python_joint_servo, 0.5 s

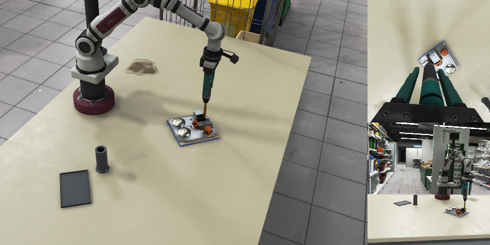R joints -10 38 77 -21 76 166, 467 81 933, 0 1 -100, 3 -100 -1, 50. Camera 786 -1160 1820, -24 73 -64, 93 36 7
arm.servo_j([-0.169, 0.661, 1.350, -0.372, 1.335, 2.906])
arm.gripper.move(0.050)

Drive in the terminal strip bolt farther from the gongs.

arm.servo_j([-0.155, 0.625, 1.415, -0.326, 1.264, 2.906])
arm.gripper.move(0.044)
